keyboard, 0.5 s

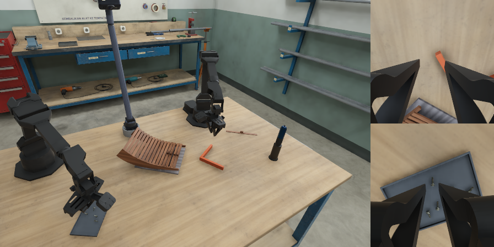R -345 710 486, -20 98 7, 36 1 93, 17. L 175 662 934, -1 100 0, 42 0 -91, 32. Camera 751, 2 54 84, 100 -4 0

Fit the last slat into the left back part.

L> d107 f12 w48 q26
